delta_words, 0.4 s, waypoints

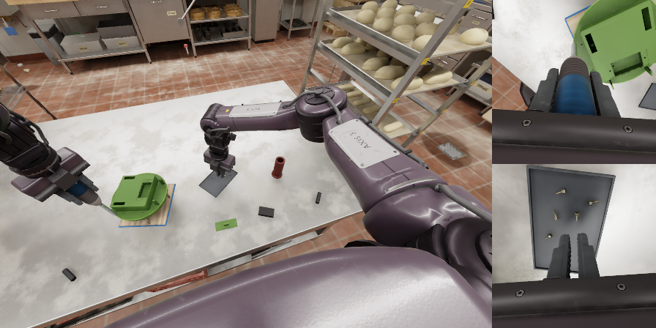R -103 629 418, -7 100 -2, 91 5 -42, 8. L -421 431 224, 0 100 -1, 46 1 89, 34. Base. Head -18 53. Camera 676, 0 80 60, 100 0 0

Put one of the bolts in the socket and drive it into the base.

R right 4 down 11 away 5 tipaway 1 cw 7 tipright 4 open 1 L right 1 down 2 tipaway 0 close 34 B500500500
